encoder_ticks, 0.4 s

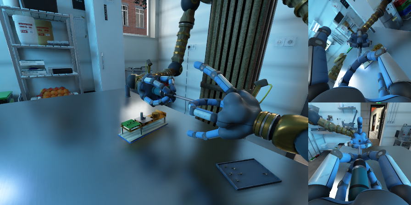R joints 21 8 -36 84 93 -76 46, 580 131 203, 0 100 -3, 71 -2 -70, 21, tips 0 -21 174, 21 -1 173, 0 20 175, -20 -1 174. L joints 76 41 -93 70 134 -88 -17, 581 248 204, 0 -100 0, -100 0 0, 0, tips 0 7 161, 115 0 177, -1 -8 161, -115 0 177. Torso joints 473. Base. Camera 945 519 345, -57 -76 -32, -80 60 1
2289,2136,1640,3005,3103,1188,2566,21,0,-21,174,21,-1,173,0,20,175,-20,-1,174,2914,2519,991,2844,3575,1049,1857,0,0,7,161,115,0,177,-1,-8,161,-115,0,177,473,0,0,2048

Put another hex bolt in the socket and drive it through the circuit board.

2289,2137,1639,3007,3098,1187,2570,6,1,0,160,-7,-1,154,1,-11,152,8,-2,155,2914,2520,978,2856,3581,1066,1856,0,0,-1,156,115,0,177,2,6,151,-115,0,177,473,0,0,2048
